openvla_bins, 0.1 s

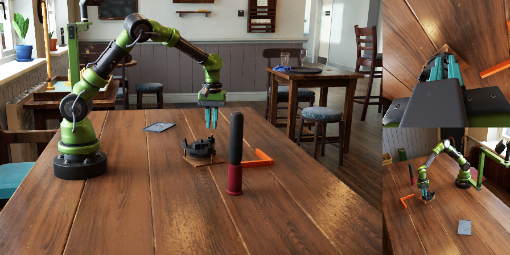R 74 -10 1501, -1 96 26, 98 5 -17, 12. Camera 489, 0 -97 -26

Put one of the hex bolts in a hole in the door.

128 128 129 127 124 126 33
